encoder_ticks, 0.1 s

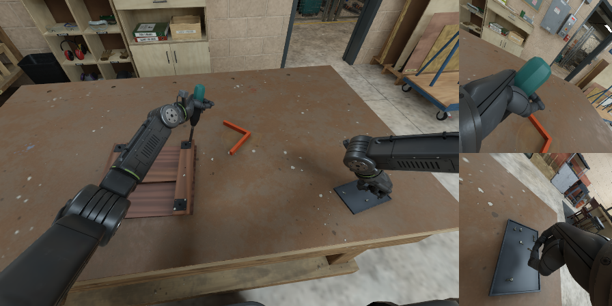R joints 106 64 -144 105 64 -81 150, 407 -464 40, 0 0 -100, -21 -98 0, 0, tips 15 34 91, 16 44 91, 6 37 56, -9 35 50, -18 34 45. L joints 52 5 -36 51 62 -28 49, 737 -24 162, 21 -92 -33, -96 -25 9, 0, tips 13 -38 97, 18 -21 93, 6 -34 63, -8 -32 62, -19 -31 60. Torso joints 687. Base. Camera 131 -11 594, 65 -8 -76, -12 -99 0
3255,2779,407,3237,2772,1127,3758,0,15,34,91,16,44,91,6,37,56,-9,35,50,-18,34,45,2645,2107,1639,2625,2753,1733,2610,0,13,-38,97,18,-21,93,6,-34,63,-8,-32,62,-19,-31,60,687,0,0,2048

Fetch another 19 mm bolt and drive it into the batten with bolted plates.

3262,2775,400,3313,2706,1128,3744,0,15,36,89,17,41,89,6,37,56,-9,35,50,-17,34,46,2747,2044,1595,2491,2654,1633,2706,0,21,-54,90,22,-3,74,6,-34,59,-9,-34,55,-18,-33,50,687,0,0,2048
